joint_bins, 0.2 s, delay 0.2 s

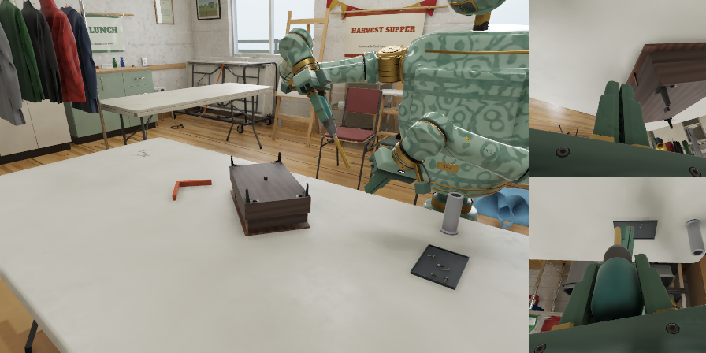R joints 78 61 -52 106 139 -102 -25, 478 -234 324, 9 56 -82, -97 -13 -20, 34. L joints 60 7 -55 83 101 -96 135, 478 -95 161, -11 -61 -79, 76 -56 33, 2. Torso joints 311. Base. Camera 1269 240 515, -70 -61 -36, -65 76 -1

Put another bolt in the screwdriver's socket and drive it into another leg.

128 128 128 128 128 128 128 0 132 123 129 120 132 136 162 0 128 128 128 128
